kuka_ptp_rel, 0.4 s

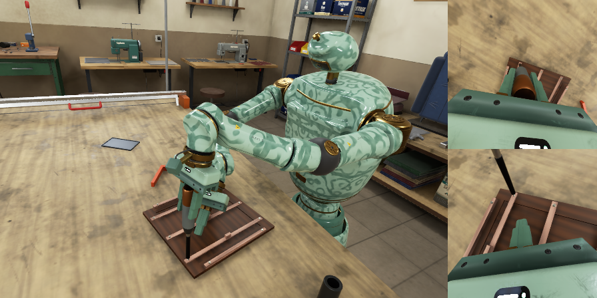R joints 84 1 -85 65 62 -52 -136, 665 125 34, 52 48 -70, 68 -73 0, 0. L joints 101 10 -54 40 94 -124 84, 729 195 187, 19 7 -98, 33 -94 0, 30. Torso joints 202. Base. Camera 905 653 598, -44 -78 -45, -89 46 8

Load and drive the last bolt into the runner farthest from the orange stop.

R: GRIP(0.2)
L: PTP_REL {A1 -0.62, A2 0.58, A3 0.03, A4 1.54, A5 0.37, A6 -0.50, A7 0.96}
L: GRIP(0.3)
